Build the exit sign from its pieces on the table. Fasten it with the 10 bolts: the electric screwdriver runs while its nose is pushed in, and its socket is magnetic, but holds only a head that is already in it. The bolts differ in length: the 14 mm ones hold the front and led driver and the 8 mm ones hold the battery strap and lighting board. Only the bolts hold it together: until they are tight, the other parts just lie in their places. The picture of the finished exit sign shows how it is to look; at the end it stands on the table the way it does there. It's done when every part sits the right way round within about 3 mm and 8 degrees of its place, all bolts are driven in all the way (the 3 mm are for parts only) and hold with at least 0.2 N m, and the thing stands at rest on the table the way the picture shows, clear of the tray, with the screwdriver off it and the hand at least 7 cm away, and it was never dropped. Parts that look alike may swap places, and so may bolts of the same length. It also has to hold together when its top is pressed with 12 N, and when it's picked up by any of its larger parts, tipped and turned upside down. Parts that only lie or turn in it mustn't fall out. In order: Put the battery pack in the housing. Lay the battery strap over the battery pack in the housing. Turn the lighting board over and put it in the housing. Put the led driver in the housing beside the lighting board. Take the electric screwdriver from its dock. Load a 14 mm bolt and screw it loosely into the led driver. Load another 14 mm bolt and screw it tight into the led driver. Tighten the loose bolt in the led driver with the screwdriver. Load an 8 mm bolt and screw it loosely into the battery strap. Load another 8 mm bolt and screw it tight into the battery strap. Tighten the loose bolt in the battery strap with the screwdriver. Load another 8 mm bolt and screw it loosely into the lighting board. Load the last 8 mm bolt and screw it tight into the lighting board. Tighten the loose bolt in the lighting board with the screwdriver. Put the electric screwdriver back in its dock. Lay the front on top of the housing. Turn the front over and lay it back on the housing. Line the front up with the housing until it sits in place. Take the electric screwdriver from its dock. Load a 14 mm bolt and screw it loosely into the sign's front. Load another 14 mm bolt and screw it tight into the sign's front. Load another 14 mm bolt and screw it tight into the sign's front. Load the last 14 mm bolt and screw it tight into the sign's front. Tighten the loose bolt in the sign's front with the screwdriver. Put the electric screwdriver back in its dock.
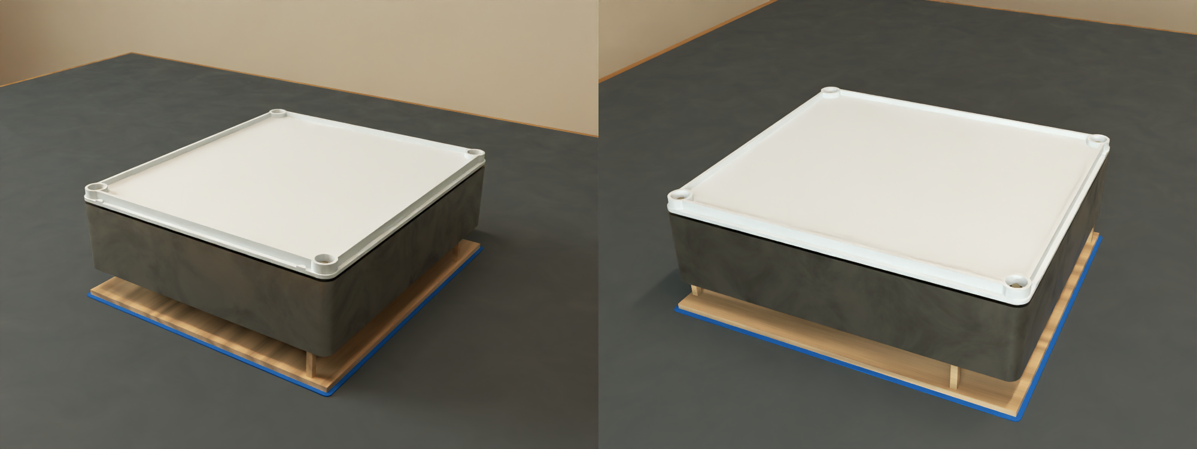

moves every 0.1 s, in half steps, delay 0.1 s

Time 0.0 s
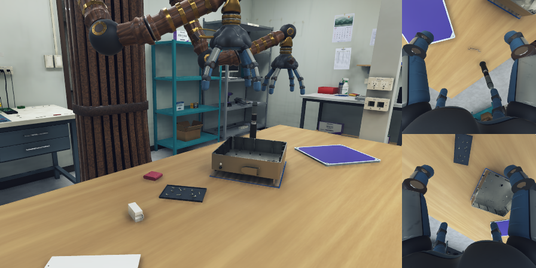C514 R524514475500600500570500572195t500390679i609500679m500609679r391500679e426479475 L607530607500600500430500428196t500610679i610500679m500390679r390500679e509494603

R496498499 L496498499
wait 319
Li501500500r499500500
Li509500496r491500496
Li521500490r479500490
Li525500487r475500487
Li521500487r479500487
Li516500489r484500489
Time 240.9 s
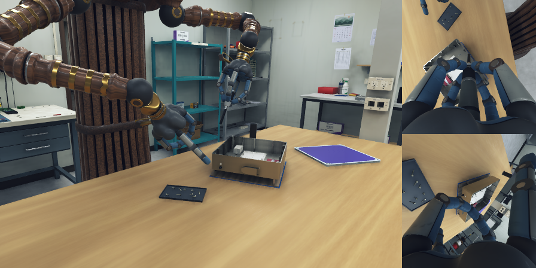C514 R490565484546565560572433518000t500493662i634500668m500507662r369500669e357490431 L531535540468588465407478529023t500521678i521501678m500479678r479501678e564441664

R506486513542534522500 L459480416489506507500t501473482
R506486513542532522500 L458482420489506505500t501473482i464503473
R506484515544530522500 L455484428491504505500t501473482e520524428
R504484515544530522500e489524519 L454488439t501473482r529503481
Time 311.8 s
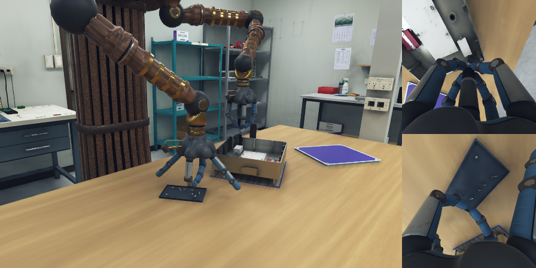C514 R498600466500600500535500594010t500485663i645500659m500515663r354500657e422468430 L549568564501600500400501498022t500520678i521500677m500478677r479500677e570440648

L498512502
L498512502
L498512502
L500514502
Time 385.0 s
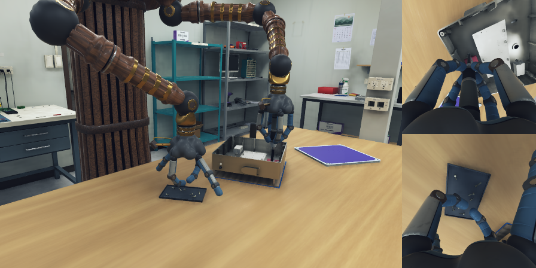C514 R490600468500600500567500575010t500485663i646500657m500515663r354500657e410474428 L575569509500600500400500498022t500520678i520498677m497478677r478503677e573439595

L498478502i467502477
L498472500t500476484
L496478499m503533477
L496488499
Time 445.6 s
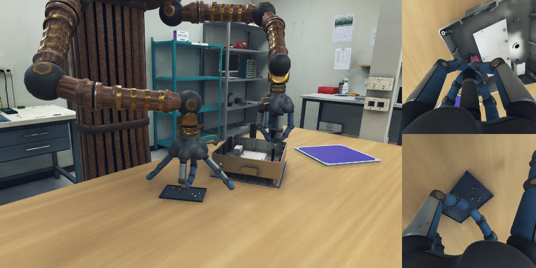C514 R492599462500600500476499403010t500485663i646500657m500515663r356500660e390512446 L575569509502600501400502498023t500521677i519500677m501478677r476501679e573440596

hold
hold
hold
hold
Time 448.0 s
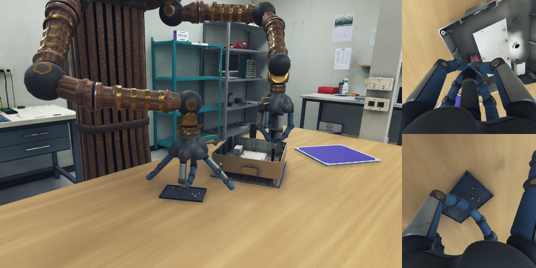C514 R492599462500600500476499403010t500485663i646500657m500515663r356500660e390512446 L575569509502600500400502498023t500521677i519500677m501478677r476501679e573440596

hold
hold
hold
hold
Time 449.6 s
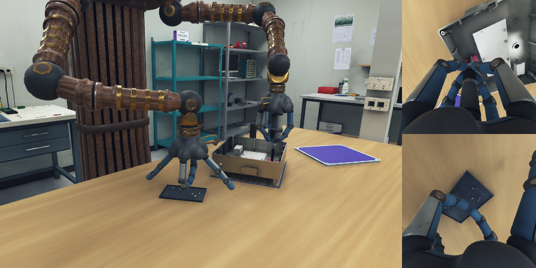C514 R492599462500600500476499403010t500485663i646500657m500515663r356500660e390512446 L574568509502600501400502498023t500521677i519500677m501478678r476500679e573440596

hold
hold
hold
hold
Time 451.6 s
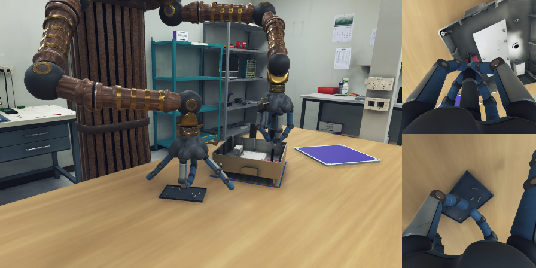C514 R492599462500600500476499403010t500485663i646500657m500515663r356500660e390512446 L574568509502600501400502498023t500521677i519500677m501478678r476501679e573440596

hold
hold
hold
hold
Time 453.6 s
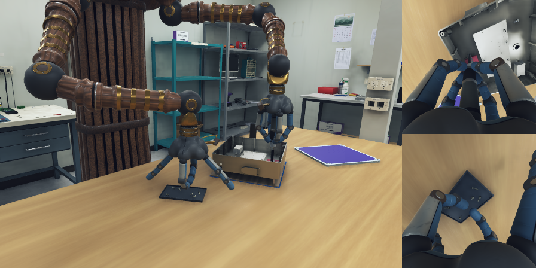C514 R492599462500600500476499403010t500485663i646500657m500515663r356500660e390512446 L574570508502600501400502498023t500520677i519499677m501478677r476501679e573441596

L497520504t500478486
L497522504m499533477
L497522504
hold
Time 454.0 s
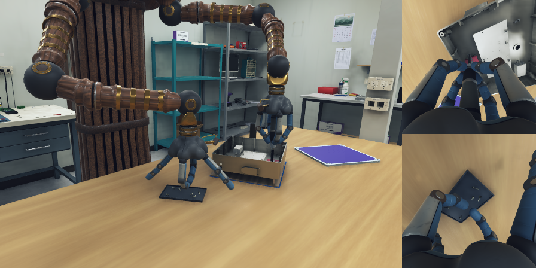C514 R492599462500600499476499403010t500485663i646500657m500515663r356500660e391512446 L574570508503600501400503498023t500520677i519499677m501478677r476501679e573442595

L496524501
hold
hold
hold
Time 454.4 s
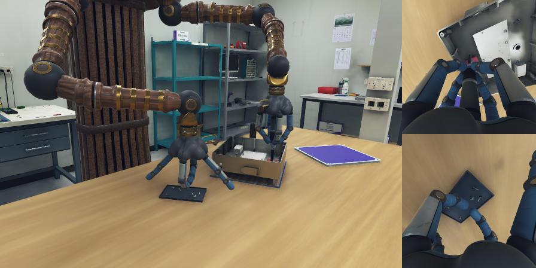C514 R492599462500600500476499403010t500485663i646500657m500515663r356500660e391512446 L574570508503600501400503498023t500520677i519499677m501478677r476501679e573442595

L497524504
hold
hold
hold
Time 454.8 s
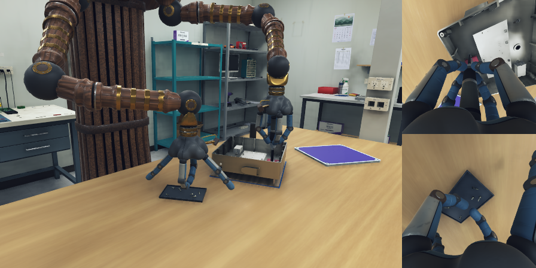C514 R492599462500600500476499403010t500485663i646500657m500515663r356500660e391512446 L574570508503600501400503498023t500520677i519499677m501478677r476501679e572442595

hold
hold
hold
hold
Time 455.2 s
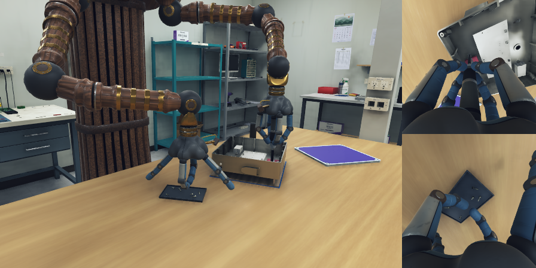C514 R492599462500600500476499403010t500485663i646500657m500515663r356500660e391512446 L574571508502600501400502498023t500520677i519499677m501478677r476501679e572443595

Lt500477485i469501477
L496522503500502500500
hold
hold
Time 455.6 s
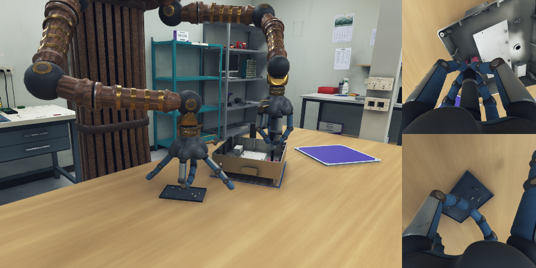C514 R492599462500600500476499403010t500485663i646500657m500515663r356500660e391512446 L574571508502600501400503498023t500520677i519499677m501478677r476501679e572443595

hold
hold
hold
hold
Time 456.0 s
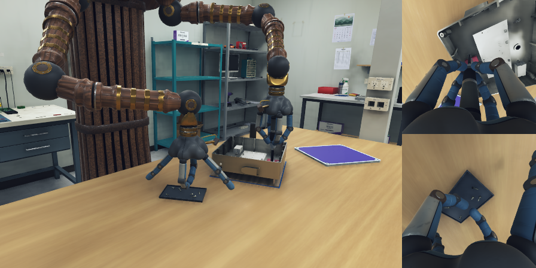C514 R492599462500600500476499403010t500485663i646500657m500515663r356500660e391512446 L574571508503600502400503498023t500520677i519499677m501478677r476501679e572443594

hold
hold
hold
hold
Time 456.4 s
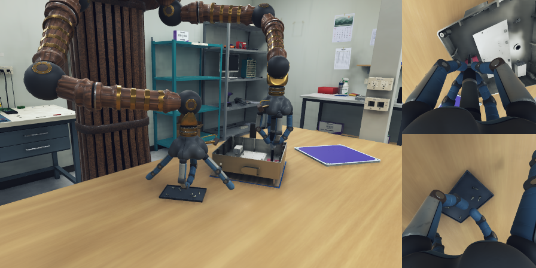C514 R492599462500600500476499403010t500485663i646500657m500515663r356500660e391512446 L574571508503600501400503498023t500520677i519499677m501478677r476501679e572443595

hold
hold
L497518504
L497516504
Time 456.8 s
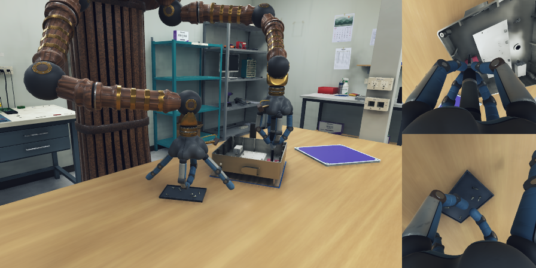C514 R492599462500600500476499403010t500485663i646500657m500515663r356500660e391512446 L574571508503600501400503498023t500520677i519499677m501478677r476501679e572443595

L497510504
L496504503e499502496
L498496502
L498486502
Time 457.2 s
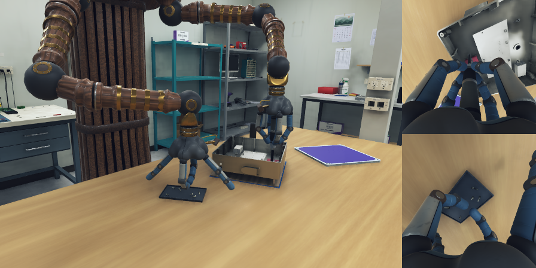C514 R492599462500600500476500403010t500485663i646500657m500515663r356500660e391511446 L574570508502600501400502498023t500520677i519499677m501478678r476501679e573442595

L496480501
L494474501
L494472501
L498482502
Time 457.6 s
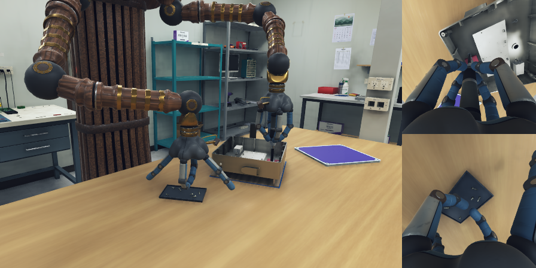C514 R492599462500600500476500403010t500485663i646500657m500515663r356500660e390511446 L574567508502600501400502499023t500521677i519500677m501478678r476501679e573439596

L500492500
hold
hold
hold
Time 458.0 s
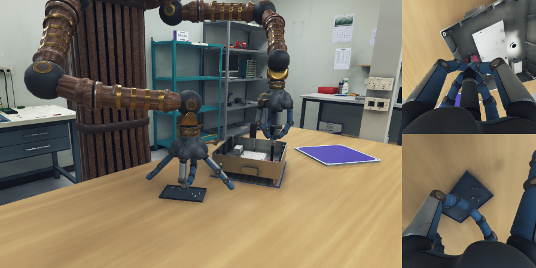C514 R492599462500600500476499403010t500485663i646500657m500515663r356500660e390511446 L574565508502600501400502499023t500521677i519500677m501478678r476501679e573438596

L496496501
hold
hold
hold
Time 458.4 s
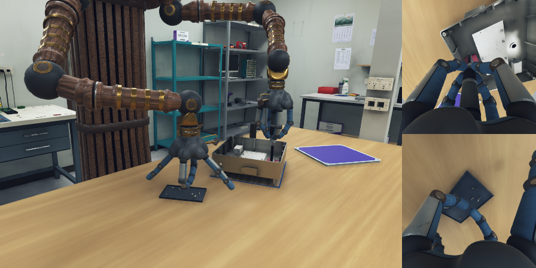C514 R492599462500600500476499403010t500485663i646500657m500515663r356500660e390511446 L574565508502600501400502499023t500521677i519500677m501478678r476501679e573438596

hold
hold
hold
hold
hold
hold
hold
hold
hold
hold
hold
hold
hold
hold
hold
Lm498533477
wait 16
Li468500477
hold
hold
Lr536500474
hold
hold
hold
hold
hold
R500500500
R502504500500502500500
R504510501
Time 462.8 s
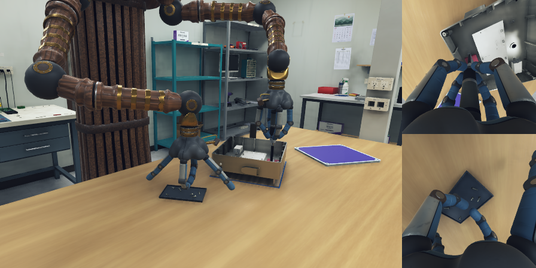C514 R492600462500600500475499403010t500485663i646500657m500515663r356500660e391511446 L574565508502600501400502499023t500521677i519500677m501478678r476501679e573438596

R508516499500502500500
R510520497500504498500
R510522497500504498500
R506520499
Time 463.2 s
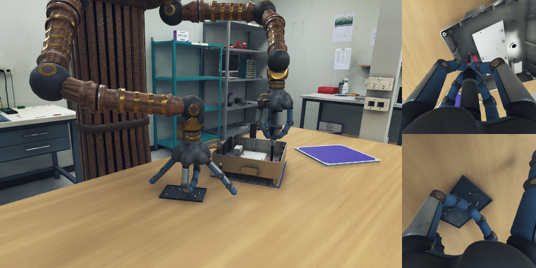C514 R495604461500600500473500404010t500485663i646500657m500515663r356500660e393512448 L574565508502600501400502499023t500521677i519500677m501478678r476501679e573438596

R502512500
R498506500
R498504500
R498502500
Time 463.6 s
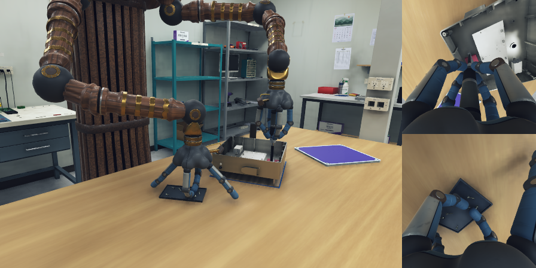C514 R496607461500600500473500404010t500485663i646500657m500515663r356500660e394514449 L574565508502600501400502499023t500521677i519500677m501478678r476501679e573438596

R498500500
Rt500504500m501496500r498500498
Rt500505500
Rt500505500m501496501
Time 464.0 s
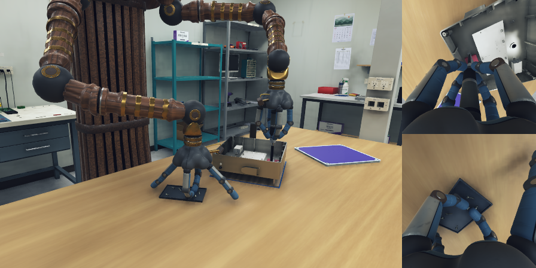C514 R496607460500600500473500404006t500487663i646500657m500513663r356500660e394514449 L574565508502600501400502499023t500521677i519500677m501478678r476501679e573438596

Rt500505500m500495500
Rt500505500m500495500
Rt500501499i498500502m500498498r498500498
Rt500501497i493500506m500497496r501500501 Lm497533477
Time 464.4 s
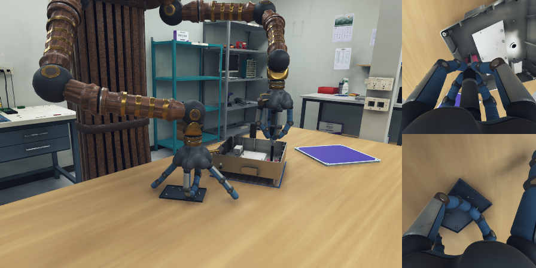C514 R496607460500600500473500404000t500491664i646500657m500510664r357500660e394514449 L574565508502600501400502499023t500521677i519500677m501478678r476501679e573438596

R498500502r503500502
R498494502i492500506r503500502
R498488500i493500505m500498498r503500502 Li468499477m498533477
R500484500i493500505r506500504e509490493
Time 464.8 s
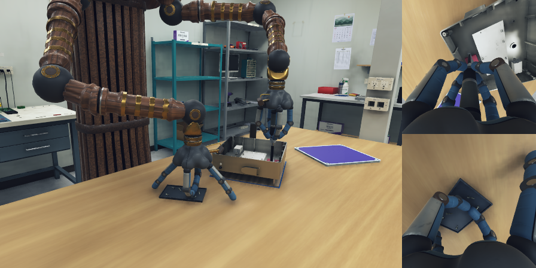C514 R496606461500600500473500404000t500490662i638500664m500510662r361500663e394514449 L574565508502600501400502499023t500521677i519499677m501478678r476501679e573438596

R498484502i494500504r507500505
R498488502t500501499r507500505
hold
R498498500
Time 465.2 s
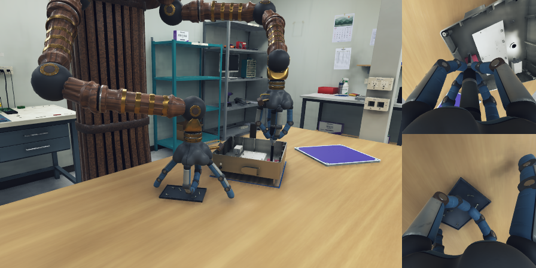C514 R496604461500600500473500404000t500490662i631500668m500510662r368500668e394512448 L574565508502600501400502499023t500520677i519499677m501478678r476501679e573438596

Li468500476
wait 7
R494498497500498500500
R489498489500490500500
R481498475500478500500
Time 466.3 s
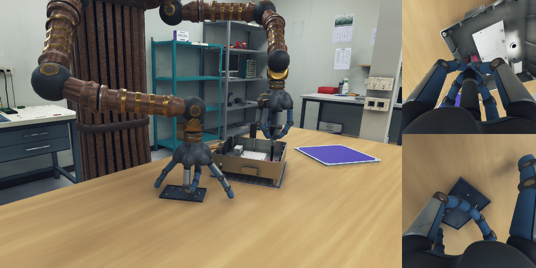C514 R495604460500600500473500404000t500490662i631500669m500510662r369500669e394512448 L574565508502600501400502499023t500520677i519499677m501478678r476501679e573438596

R471498460500466500500
R464498449500456500500e480466467
R463502443500452500500
R467508447502458500500
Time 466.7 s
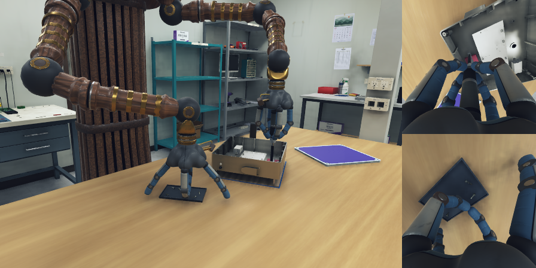C514 R490604452500600500498500400000t500490662i631500669m500510662r369500669e389507443 L574565508502600501400502499023t500520677i519499677m501478678r476501679e573438596

R475512460502470500500
R485514476500482500500
R491512489500492500500e509494495
R496508497500498500500
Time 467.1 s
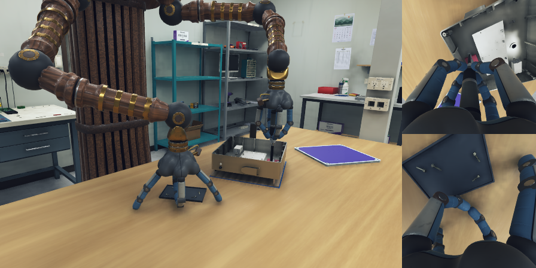C514 R485607443500600500523500403000t500490662i631500669m500510662r369500669e385503439 L574565508502600501400502499023t500520677i519499677m501478678r476501679e573438596

R498506500
hold
R496506499
hold
R498506502
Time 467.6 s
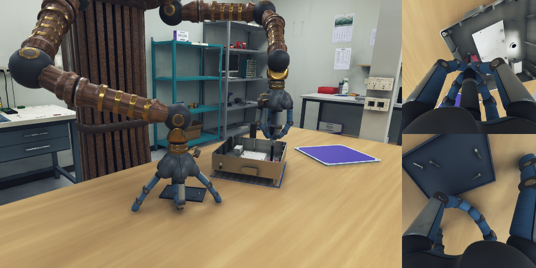C514 R485607442500600500523500403000t500490662i633500668m500510662r369498669e386503439 L574565508502600501400502498023t500520677i519499677m501478678r476501679e573438596

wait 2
Ri499500501m500499499
Rt500501500i499500500m500499500r500501500
Rt500499500i499500500m500501500r501500500
Rt500498500i499500500m500502500r501500500
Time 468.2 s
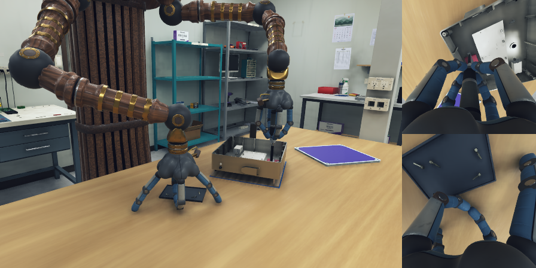C514 R485607442500600500523500403000t500490662i633500667m500510662r369498669e386503439 L574565508502600501400502499023t500520677i519499677m501478678r476501679e573439596

Rt500497500i500500501m500503500r500500501
Rt500497500i499500501m500504500r501500501
Rt500497500i499500501r501501501
Rr499501499
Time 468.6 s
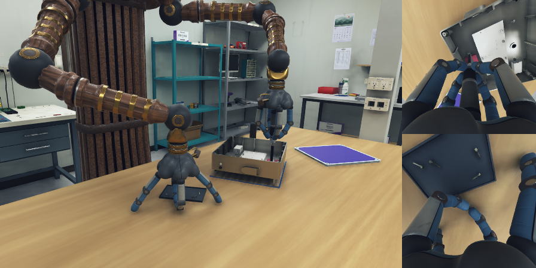C514 R485607442500600500524500403006t500487662i633499667m500513662r367498668e386503439 L574565508502600501400502499023t500520677i519499677m501478678r476501679e573438596

R498504502r502501501
R498502502
R498498502500498500500r503501502
R496490499
R494482499500494500500i512500491r487502490
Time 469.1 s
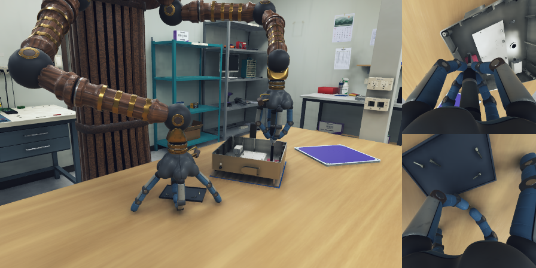C514 R484607442499600500524501403010t500485662i633500667m500515662r368498668e386503439 L574565508502600501400502499023t500520677i519499677m501478678r476501679e573438596

R492476499500484500500t500503498i511500492m500496497r488501491
R490474497500474500500t500506496i502500499m500491494r496501497
R487476494500464500500t500509494i492500506m500486490r508500506
R487482494500464500500i492500506m500490493r508500506e498470482
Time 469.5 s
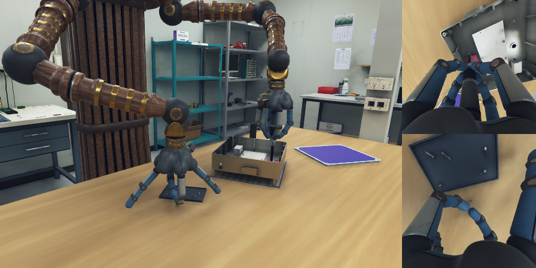C514 R483602441500600500539500408000t500490660i641500662m500509658r360500662e384500436 L574565508502600501400502499023t500520677i519499677m501478678r476501679e573438596

R490490497500472500500t500504498i492500506m500495497r508500506
R494494499500482500500t500496504i511500492m500506506r489500491
hold
hold
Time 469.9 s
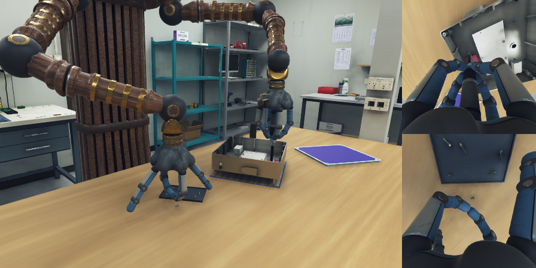C514 R481600440500600500556500417000t500490661i639500663m500509660r362500664e383495433 L574565508502600501400502499023t500520677i519499677m501478678r476501679e573438596

hold
hold
hold
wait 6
R500502500500506500500
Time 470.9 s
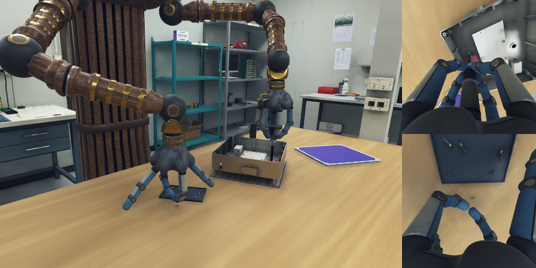C514 R481600440500600500555500417005t500488662i645500659m500512663r354500658e383495433 L574565508502600501400502499023t500520677i519499677m501478678r476501679e573438596

R500506500500512500500
R502512502500520500500
R503516504500528500500
R505518507500530498500
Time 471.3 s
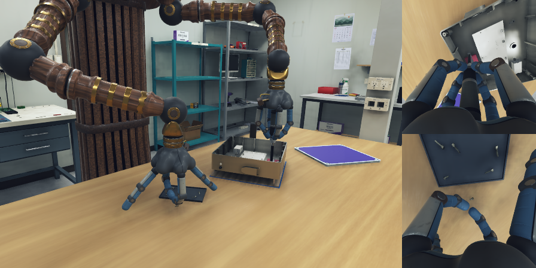C514 R482603440499600501545501411005t500488662i645500659m500512663r354500658e383497435 L574565508502600501400502499023t500520677i519499677m501478678r476501679e573438596

R503518504498528498500e510520513
R503518506498524500500
R503514504498518500500
R502510502500510500500
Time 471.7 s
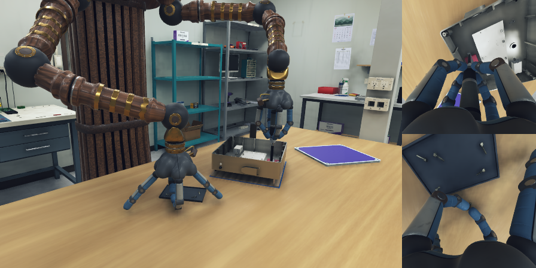C514 R483607441500600500526500403005t500488662i645500659m500512663r354500658e384502438 L574565508502600501400502499023t500520677i519499677m501478678r476501679e573438596

R500508502
R498504500
R498502500
Rt500499501m500501501
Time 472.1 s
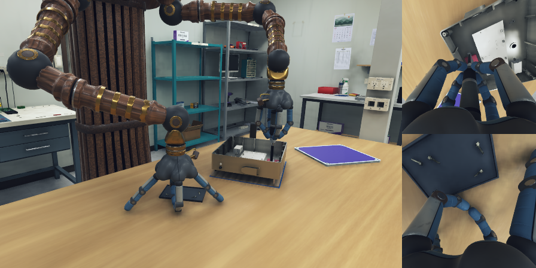C514 R483608441500600500523500403004t500488662i645500659m500512662r354500658e385503439 L574565508502600501400502499023t500520677i519499677m501478678r476501679e573438596

hold
hold
Rm499502502
Rt500499502
R498500502
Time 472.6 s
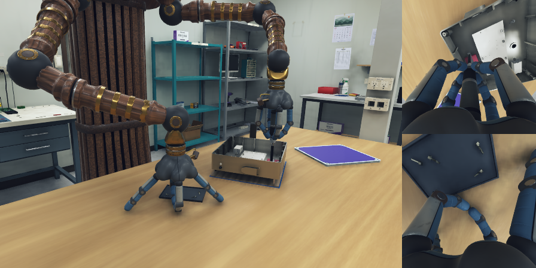C514 R483608441500600500523500403004t500488662i645500659m500512662r354500658e385503439 L574565508502600501400502499023t500520677i519499677m501478678r476501679e573438596

R496500503t500500502m499501502
R495500505t500504501m500496501
Rt500505500
Rt500505500m500495500
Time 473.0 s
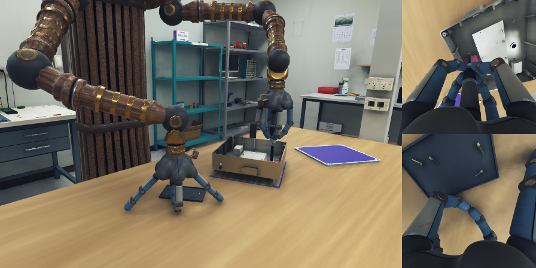C514 R483608442500600500523500403003t500489663i645500659m500511663r354500658e384503439 L574565508502600501400502499023t500520677i519499677m501478678r476501679e573438596

Rt500501499i501500499m500498498r501500501
R498500502t500502498i498500502m500496497r506500505
R498498502i496500504r508500506
R498492502i495500504r508500506
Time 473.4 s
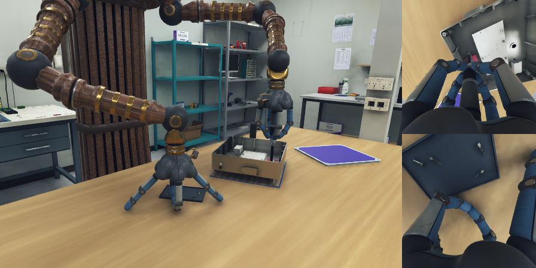C514 R483608442500600500523500403000t500493662i644500659m500508662r356500659e384503439 L574565508502600501400502499023t500520677i519499677m501478678r476501679e573438596

R498484500i496500504m500498499r507500505
R498482500i496500503r505500504
R498486502r505500504
Ri498500501r504500503
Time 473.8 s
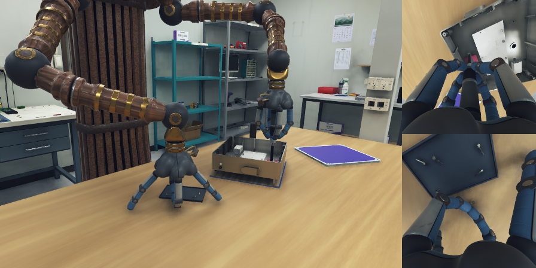C514 R483606442500600500523500403000t500493662i639500664m500507662r365500666e383503439 L574565508502600501400502499023t500520677i519499677m501478678r476501679e573438596

Rr503500502
hold
Rr501500501
hold
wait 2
